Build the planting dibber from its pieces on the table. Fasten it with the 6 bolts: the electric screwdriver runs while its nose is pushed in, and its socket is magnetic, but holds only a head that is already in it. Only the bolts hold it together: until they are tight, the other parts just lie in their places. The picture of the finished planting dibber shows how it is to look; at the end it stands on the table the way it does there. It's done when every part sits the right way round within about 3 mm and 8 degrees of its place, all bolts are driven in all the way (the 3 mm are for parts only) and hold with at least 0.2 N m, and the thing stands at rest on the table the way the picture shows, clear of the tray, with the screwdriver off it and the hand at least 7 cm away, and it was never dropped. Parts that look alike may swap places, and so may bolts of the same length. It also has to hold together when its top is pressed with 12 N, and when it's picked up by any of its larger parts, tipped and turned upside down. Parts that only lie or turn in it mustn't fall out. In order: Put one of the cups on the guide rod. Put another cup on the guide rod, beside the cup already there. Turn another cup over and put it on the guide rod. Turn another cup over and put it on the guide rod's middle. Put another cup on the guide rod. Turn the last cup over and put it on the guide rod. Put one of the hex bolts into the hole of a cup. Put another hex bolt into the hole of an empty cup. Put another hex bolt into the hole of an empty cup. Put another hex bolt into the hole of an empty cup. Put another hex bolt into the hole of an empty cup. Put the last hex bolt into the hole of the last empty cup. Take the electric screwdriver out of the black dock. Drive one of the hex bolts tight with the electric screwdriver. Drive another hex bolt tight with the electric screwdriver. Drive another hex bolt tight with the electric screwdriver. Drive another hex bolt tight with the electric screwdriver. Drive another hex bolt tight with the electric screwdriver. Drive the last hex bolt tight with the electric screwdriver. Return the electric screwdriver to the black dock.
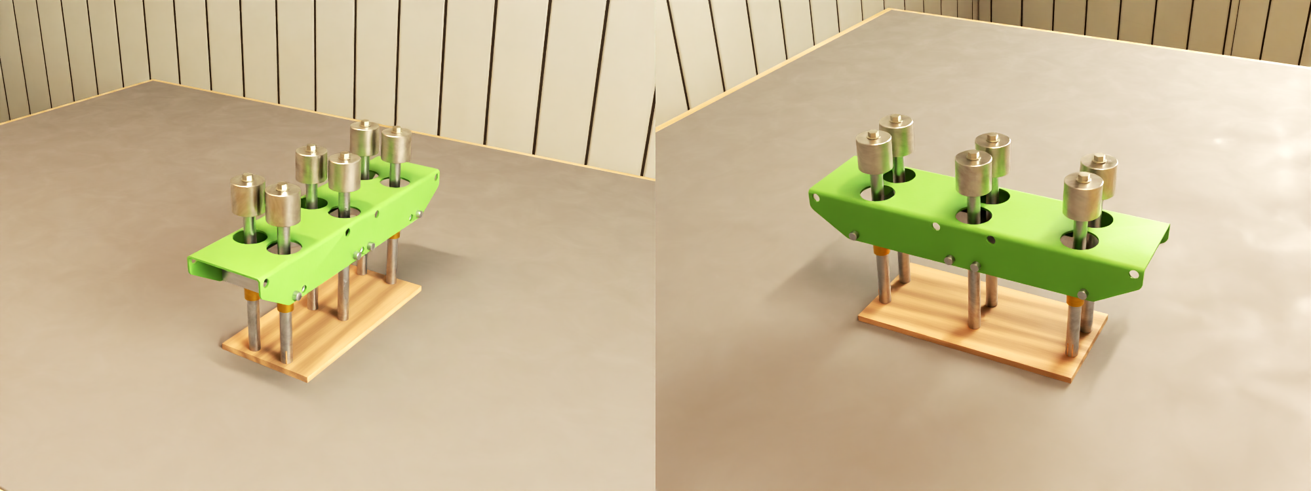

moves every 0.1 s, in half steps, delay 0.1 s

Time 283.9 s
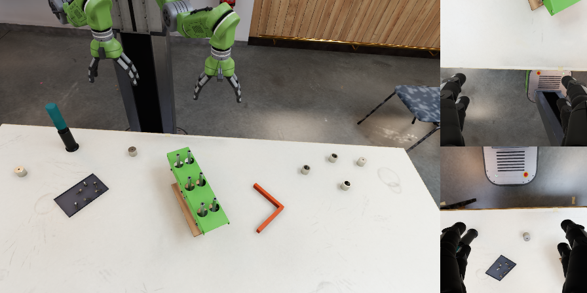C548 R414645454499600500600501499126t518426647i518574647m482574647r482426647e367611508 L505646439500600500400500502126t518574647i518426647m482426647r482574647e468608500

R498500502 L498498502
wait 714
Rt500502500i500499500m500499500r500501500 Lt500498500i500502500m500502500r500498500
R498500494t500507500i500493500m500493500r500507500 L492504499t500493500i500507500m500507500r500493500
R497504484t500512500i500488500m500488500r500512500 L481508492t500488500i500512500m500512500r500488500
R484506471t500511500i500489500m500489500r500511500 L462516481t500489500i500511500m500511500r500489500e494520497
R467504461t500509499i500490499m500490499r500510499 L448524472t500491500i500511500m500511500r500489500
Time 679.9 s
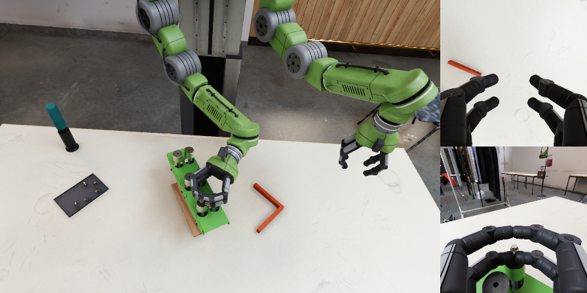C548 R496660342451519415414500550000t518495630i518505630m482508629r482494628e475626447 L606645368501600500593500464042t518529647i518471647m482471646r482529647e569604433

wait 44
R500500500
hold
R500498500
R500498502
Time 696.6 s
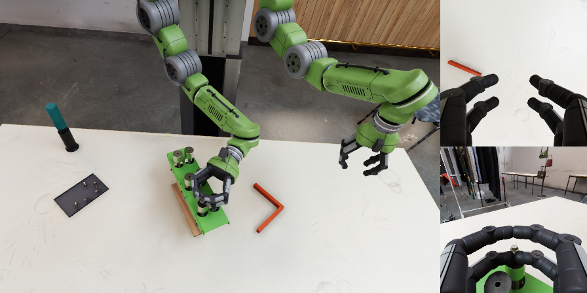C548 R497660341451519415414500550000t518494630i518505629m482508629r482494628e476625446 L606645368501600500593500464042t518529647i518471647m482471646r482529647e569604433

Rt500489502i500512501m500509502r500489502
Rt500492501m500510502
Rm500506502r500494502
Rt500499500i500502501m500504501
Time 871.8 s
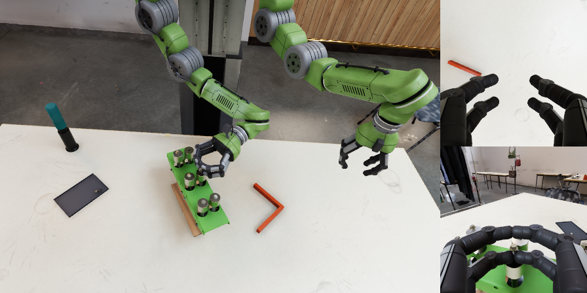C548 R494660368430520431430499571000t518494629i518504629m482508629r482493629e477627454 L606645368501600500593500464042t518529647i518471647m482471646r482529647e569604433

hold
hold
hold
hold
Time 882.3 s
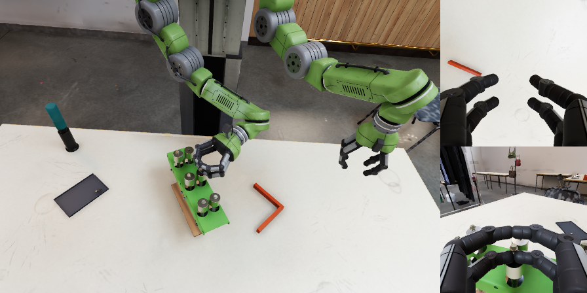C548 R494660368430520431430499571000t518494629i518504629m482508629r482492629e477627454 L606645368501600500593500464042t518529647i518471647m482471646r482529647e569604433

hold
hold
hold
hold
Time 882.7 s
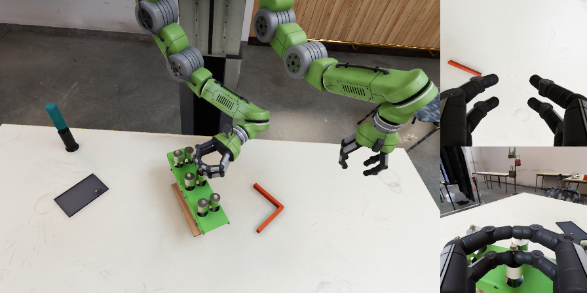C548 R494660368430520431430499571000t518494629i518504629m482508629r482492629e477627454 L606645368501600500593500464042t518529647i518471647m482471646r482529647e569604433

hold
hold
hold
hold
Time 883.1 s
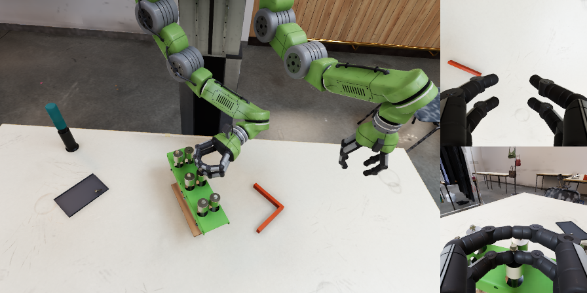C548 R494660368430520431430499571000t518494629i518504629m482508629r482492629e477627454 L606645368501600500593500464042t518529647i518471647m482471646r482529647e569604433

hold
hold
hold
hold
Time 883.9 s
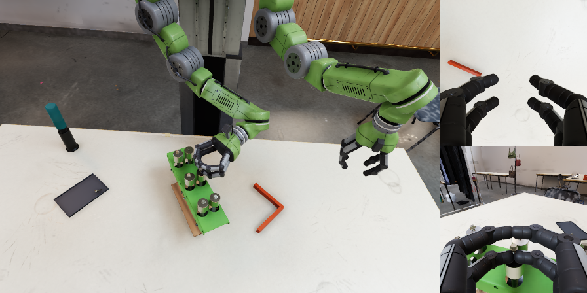C548 R494660368430520431430499571000t518494629i518504629m482508629r482492629e477627454 L606645368501600500593500464042t518529647i518471647m482471646r482529647e569604433

hold
hold
hold
hold
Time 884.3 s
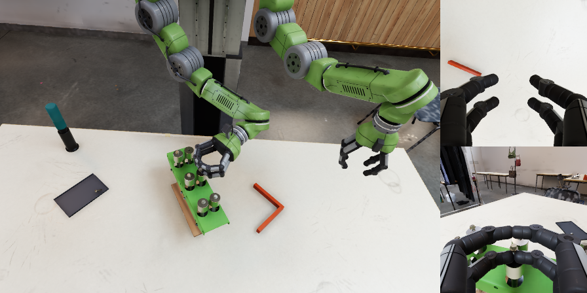C548 R494660368430520431430499571000t518494629i518504629m482508629r482492629e477627454 L606645368501600500593500464042t518529647i518471647m482471646r482529647e569604433

hold
hold
hold
hold
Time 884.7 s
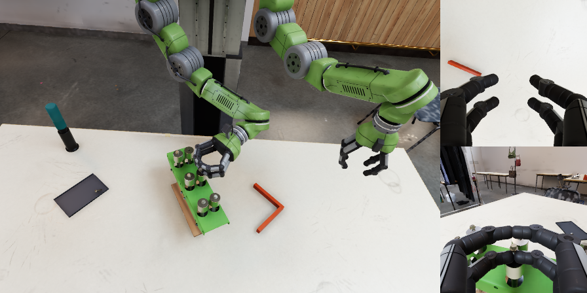C548 R494660368430520431430499571000t518494629i518504629m482508629r482492629e477627454 L606645368501600500593500464042t518529647i518471647m482471646r482529647e569604433

hold
hold
hold
hold
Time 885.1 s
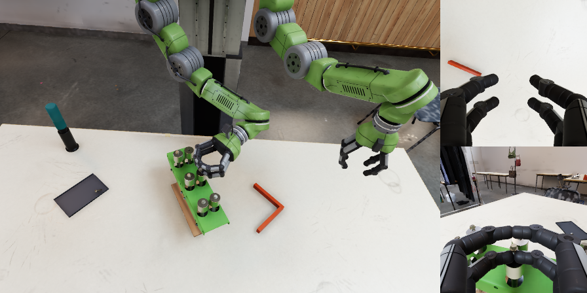C548 R494660368430520431430499571000t518494629i518504629m482508629r482492629e477627454 L606645368501600500593500464042t518529647i518471647m482471646r482529647e569604433

hold
hold
hold
hold
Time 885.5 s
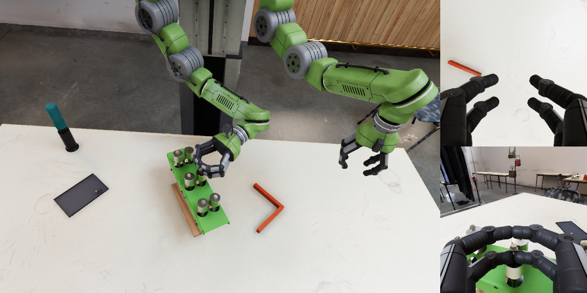C548 R494660368430520431430499571000t518494629i518504629m482508629r482492629e477627454 L606645368501600500593500464042t518529647i518471647m482471646r482529647e569604433

hold
hold
hold
hold
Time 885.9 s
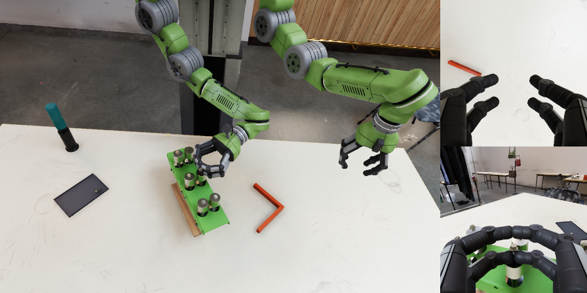C548 R494660368430520431430499571000t518494629i518504629m482508629r482492629e477627454 L606645368501600500593500464042t518529647i518471647m482471646r482529647e569604433

hold
hold
hold
hold
hold
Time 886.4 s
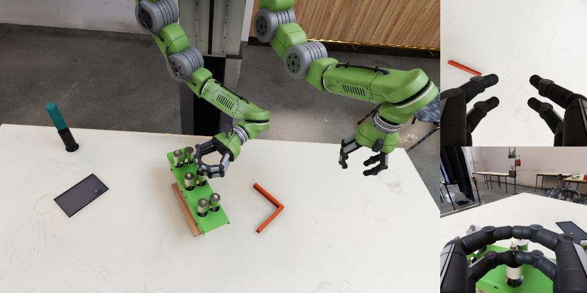C548 R494660368430520431430499571000t518494629i518504629m482508629r482492629e477627454 L606645368501600500593500464042t518529647i518471647m482471646r482529647e569604433

hold
hold
hold
hold
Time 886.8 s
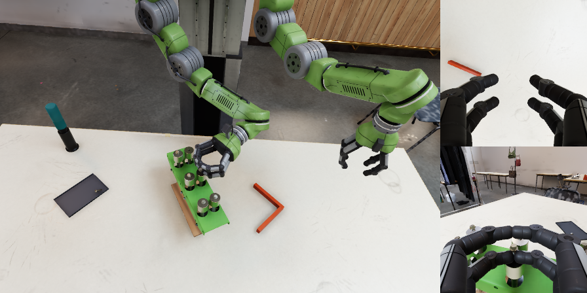C548 R494660368430520431430499571000t518494629i518504629m482508629r482492629e477627454 L606645368501600500593500464042t518529647i518471647m482471646r482529647e569604433

hold
hold
hold
hold
hold
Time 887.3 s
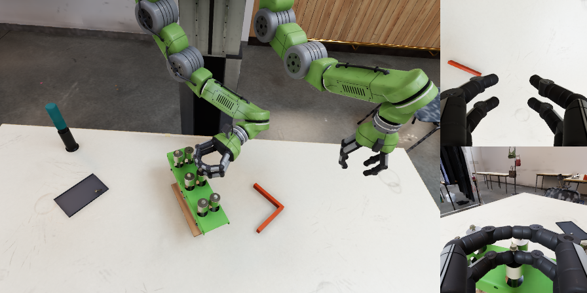C548 R494660368430520431430499571000t518494629i518504629m482508629r482492629e477627454 L606645368501600500593500464042t518529647i518471647m482471646r482529647e569604433

hold
hold
hold
hold
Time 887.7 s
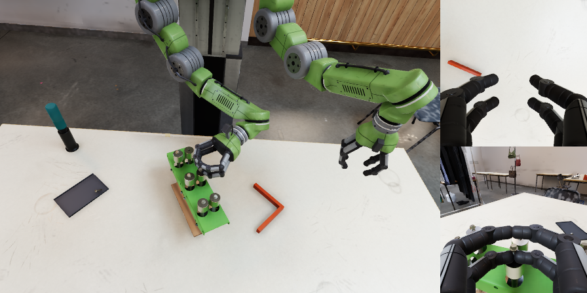C548 R494660368430520431430499571000t518494629i518504629m482508629r482492629e477627454 L606645368501600500593500464042t518529647i518471647m482471646r482529647e569604433

hold
hold
hold
hold
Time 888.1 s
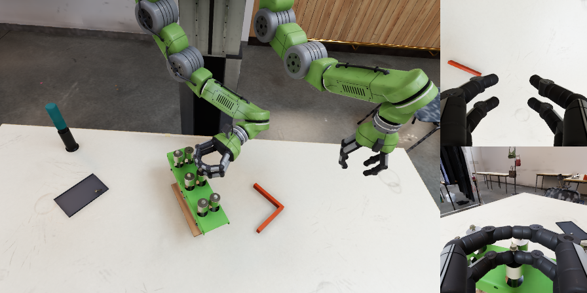C548 R494660368430520431430499571000t518494629i518504629m482508629r482492629e477627454 L606645368501600500593500464042t518529647i518471647m482471646r482529647e569604433

hold
hold
hold
Rt500505496i500491494m500491494r500509494
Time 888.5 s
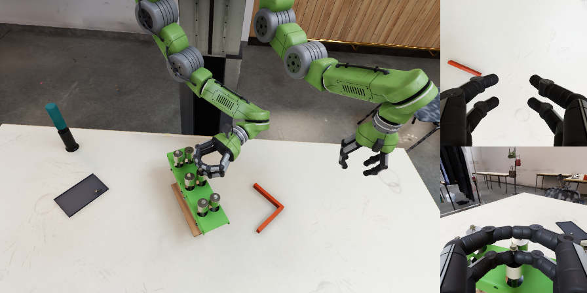C548 R494660368430520431430499571000t518494629i518504629m482508629r482492629e477627454 L606645368501600500593500464042t518529647i518471647m482471646r482529647e569604433

Rt500498499i500501498m500499498r500500498
Rt500491501i500510501m500507501r500493501
Rt500490501i500512501m500509501r500490501
Ri500510502m500511502r500489502
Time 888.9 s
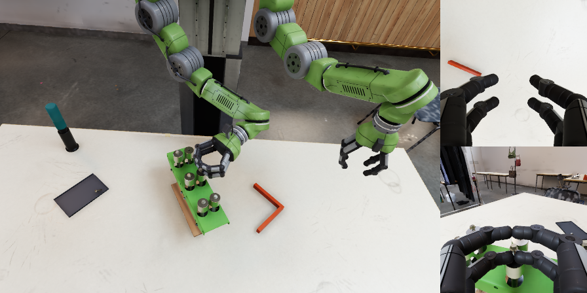C548 R494660368430520431430499571000t518491629i518507629m482508629r482492629e477627454 L606645368501600500593500464042t518529647i518471647m482471646r482529647e569604433

Rm500509502r500492502
Rr500494501
R498498500498500500500r500497501
R500492504i500501500r500500501
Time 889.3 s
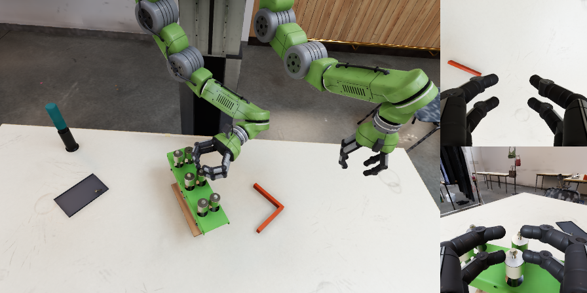C548 R494660368430520431430499571017t518483630i518516630m482519631r482481631e477627454 L606645368501600500593500464042t518529647i518471647m482471646r482529647e569604433

R505482508t500502501i500499500m500499500r500501500
R503472512t500503500i500498500m500494499r500506499
R495468512500500498500t500502499i500496499m500496498r500504498
R475470510501502494500t500505497i500492496m500491496r500508496
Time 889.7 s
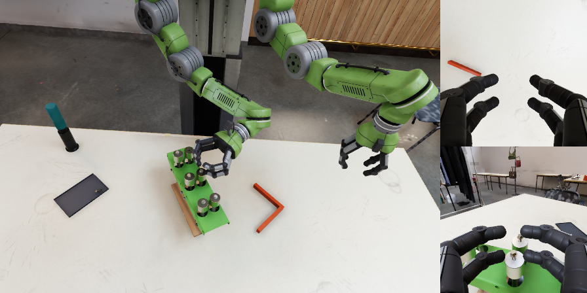C548 R495657369430519431429500571015t518484631i518516630m482519631r482481631e477627455 L606645368501600500593500464042t518529647i518471647m482471646r482529647e569604433

R454472508505502488500t500508495i500487493m500488493r500512493
R431478510508504479500t500508496i500488493m500488494r500512494
R411482511511506469500t500496503i500506504m500503503r500497503
R399492510515508463500
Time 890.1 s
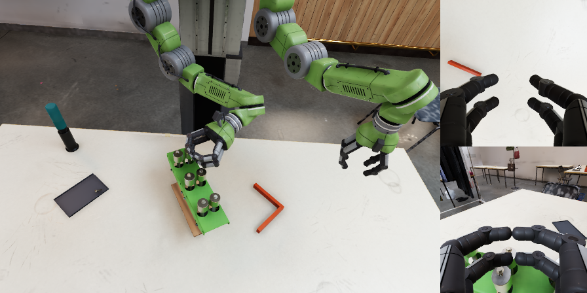C548 R486652371432529433430504572000t518492626i518505625m482507625r482493625e468629459 L606645368500600500593500464042t518529647i518471647m482471646r482529647e569604433

R394504507517510458500i500509505
R396514505519512458500t500498501
R398520504519514460500e462510521
R402526504519516462500
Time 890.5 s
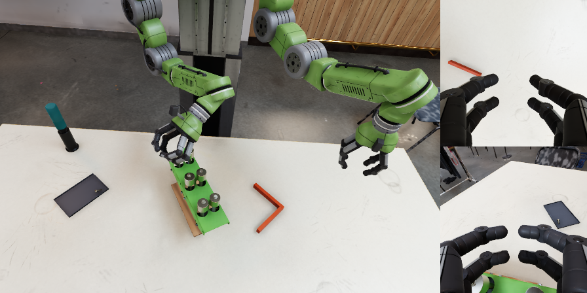C548 R465653373441556442438514577012t518485631i518514631m482514630r482486630e454631467 L606645368501600500593500464042t518529647i518471647m482471646r482529647e569604433

R404532504521516462500
R404536504521516462500
R404544504521518462500
R406550502523520464500
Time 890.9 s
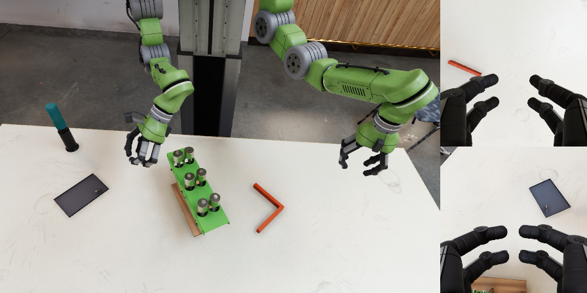C548 R445661373455579459452517586013t518485631i518514631m482514630r482486630e449632469 L606645368500600500593500464042t518529647i518471647m482471646r482529647e569605433

R409554497523520466500
R413558497522518470500
R420558499518514474500
R424562502511510485500
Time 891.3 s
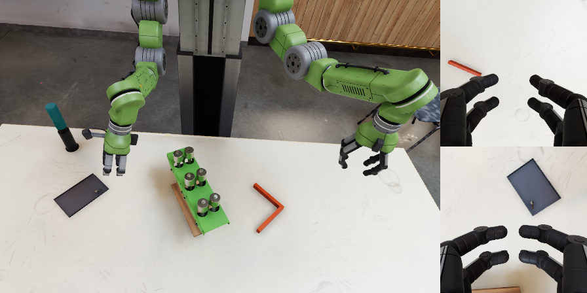C548 R426673374473594479469512594013t518485631i518514631m482514630r482486630e446632461 L606645368501600500593500464042t518529647i518471647m482471646r482529647e569605433

R428568506
R434574505500500500500
R442578503
R454574502
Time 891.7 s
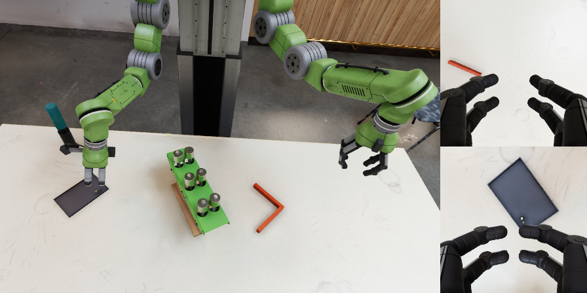C548 R411688374479597485474509596013t518485631i518514631m482514630r482486630e442633457 L606645368501600500593500464042t518529647i518471647m482471646r482529647e569605433

R468566503
R482550503
R492534505
R498518504
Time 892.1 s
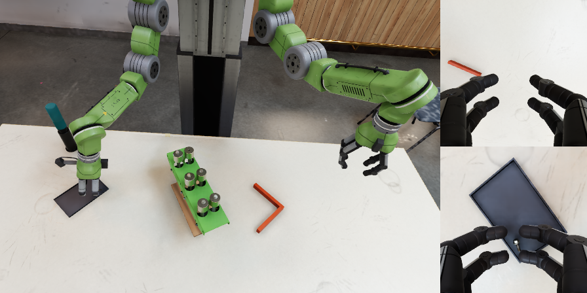C548 R403702374479597485474509596013t518485631i518514631m482514630r482486630e440634456 L606645368501600500593500464042t518529647i518471647m482471646r482529647e569605433

R500506504
hold
hold
hold
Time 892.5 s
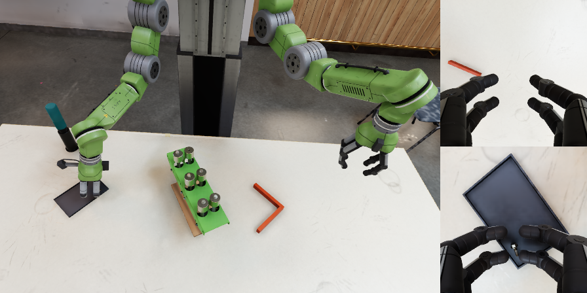C548 R403704375479596484473510596013t518485631i518514631m482514630r482486630e440634456 L606645368501600500593500464042t518529647i518471647m482471646r482529647e569605433

hold
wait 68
R498502502
R500506504
R500512504500502498500
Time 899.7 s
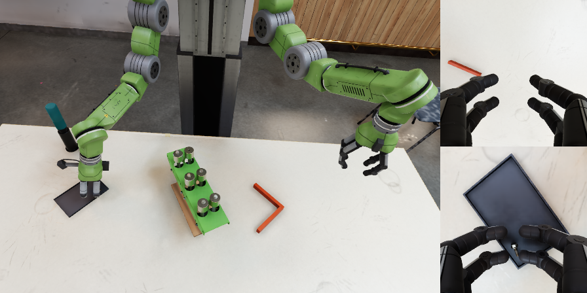C548 R403705375478596484473509596013t518485631i518514631m482514630r482486630e440634456 L606645368501600500593500464042t518529647i518471647m482471646r482529647e569605433

R500514502
R500514500
R500512502
R498508504t500502500
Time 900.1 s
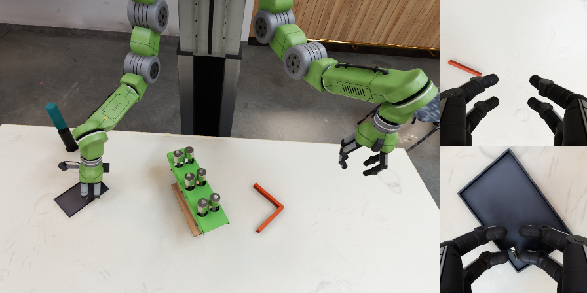C548 R403707375479597485474510596013t518485631i518514631m482514630r482486630e440634456 L606645368501600500593500464042t518529647i518471647m482471646r482529647e569605433

R498508504t500504498i500495498m500496498r500504499
R498508504502500500500t500507497i500490495m500491496r500508497
Rt500509495i500486492m500487493r500513494
Ri500490494r500510496
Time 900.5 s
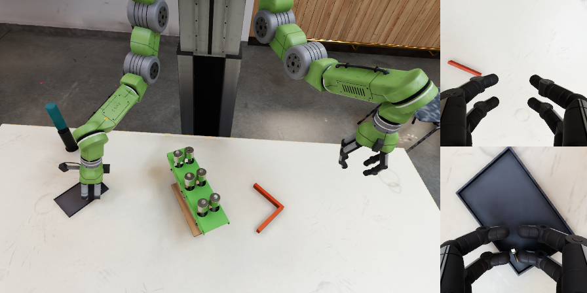C548 R403708375479597485474510596005t518489629i518510629m482511629r482489628e440634455 L606645368501600500593500464042t518529647i518471647m482471646r482529647e569605433

Rt500496503i500506504m500504504r500496504
Rt500499504i500501505
Rt500502503i500499504m500504503
Rm500503502
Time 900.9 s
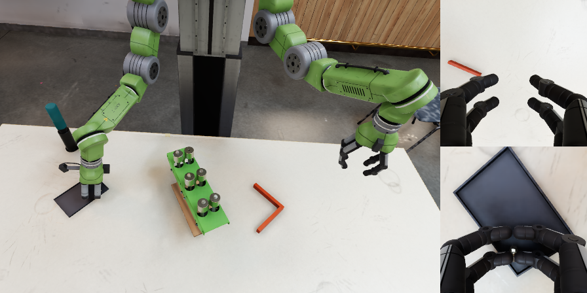C548 R403709375479597485474509596002t518491630i518508629m482509629r482491628e440634455 L606645368501600500593500464042t518529647i518471647m482471646r482529647e569605433

Rt500500499i500499499m500501501r500499501
Rt500503498i500495497m500496500r500504500
Rt500506496i500490494m500491497r500509497
Rt500508495i500488492m500488494r500511495
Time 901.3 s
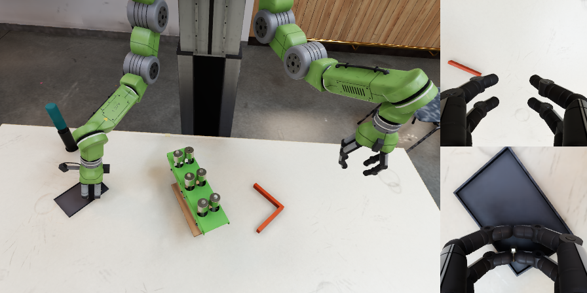C548 R403709375480597485474509596000t518493630i518506630m482509629r482491629e440634455 L606645368501600500593500464042t518529647i518471647m482471646r482529647e569605433

Rt500505497i500492495m500492496r500507497
Rt500506497i500492495r500508496
Rt500506496i500491494m500491495
Ri500490494m500490495r500509495
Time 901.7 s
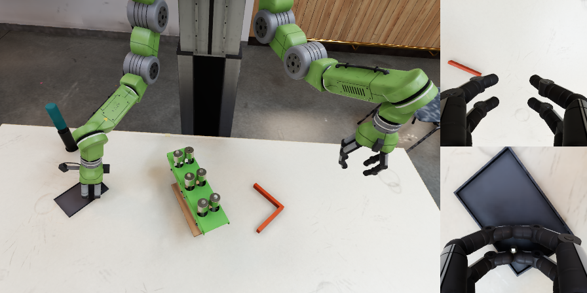C548 R403708375480597485474509596000t518494630i518505629m482508629r482492629e440634455 L606645368501600500593500464042t518529647i518471647m482471646r482529647e569605433

Rt500507495i500489493m500489494r500510494
Rr500511494
Rt500508495i500488492m500488493
Rr500512493
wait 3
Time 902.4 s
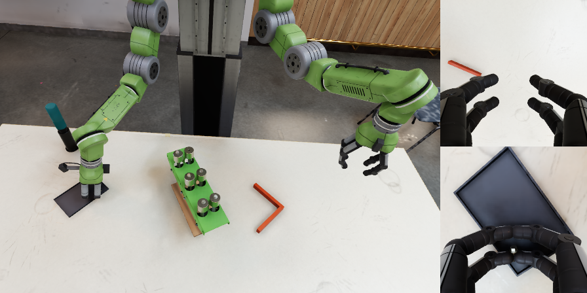C548 R403709375480597485474509596000t518494630i518505629m482508629r482492629e440634455 L606645368501600500593500464042t518529647i518471647m482471646r482529647e569605433

hold
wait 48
R498496504
R498484502
R502464502
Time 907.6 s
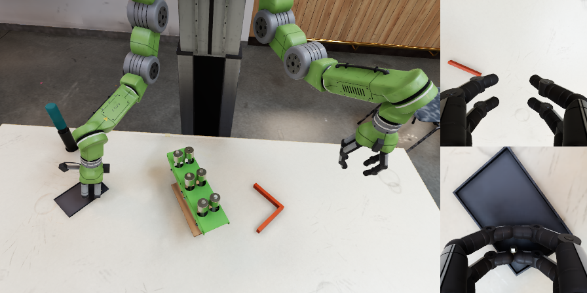C548 R403708375480597485474509596000t518494630i518505629m482508629r482492629e440634455 L606645368501600500593500464042t518529647i518471647m482471646r482529647e569605433

R508450505
R523438508
R537426511
R551418514498498504500
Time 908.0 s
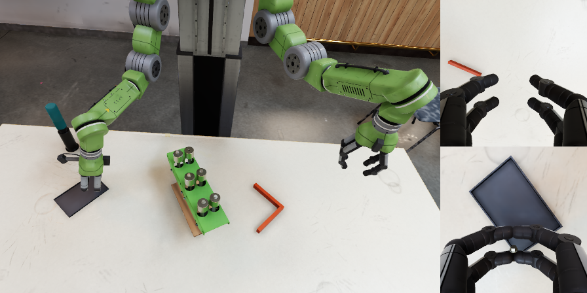C548 R406697376479597485474509596000t518494630i518505629m482507629r482492629e441634458 L606645368501600500593500464042t518529647i518471647m482471646r482529647e569605433

R561414513495496510500
R569418512490494525500
R575420512483492540500
R578426516480490550500
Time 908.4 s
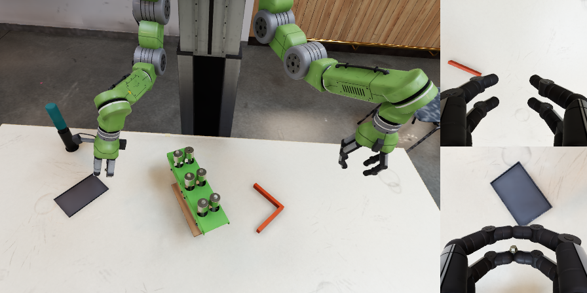C548 R419679378467592478469511594000t518494630i518505629m482507629r482492629e446633466 L606645368501600501593500464042t518529647i518471647m482471646r482529647e569605433

R576430518480490554500
R578434516480492554500
R582438515480492554500
R584442519483492556500
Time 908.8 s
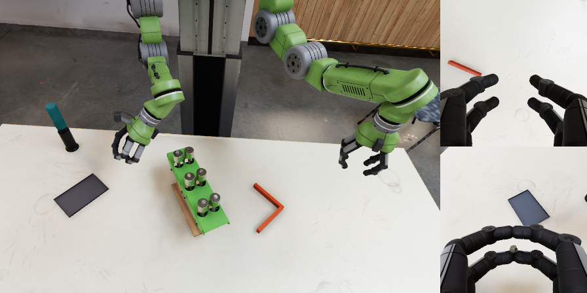C548 R435663381437569463458511590000t518494630i518505629m482507629r482492629e447633475 L606645368501600500593500464042t518529647i518471647m482471646r482529647e569605433

R586444523485494555500
R590452523484496553500
R594464522484496553500
R594474518487498541500
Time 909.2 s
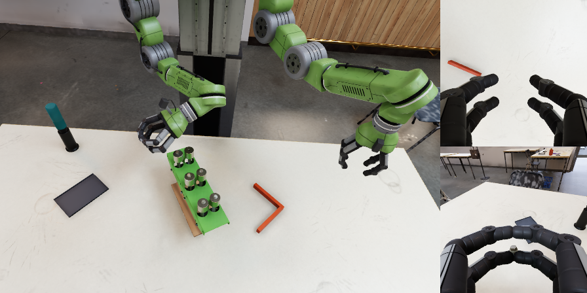C548 R453652385419534453451503587000t518494630i518505629m482507629r482492629e451632471 L606645368501600500593500464042t518529647i518471647m482471646r482529647e569605433

R596482518494498523500
R592492516497500508500
R584504517
R566518517
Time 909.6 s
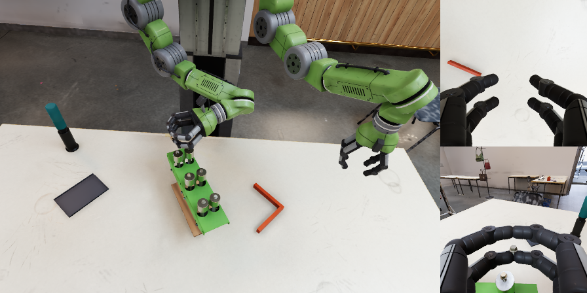C548 R473649389415519451450500587000t518494630i518505629m482507629r482492629e462630464 L606645368501600500593500464042t518529647i518471647m482471646r482529647e569605433

R549532514
R529536508
R512532503
R502520502
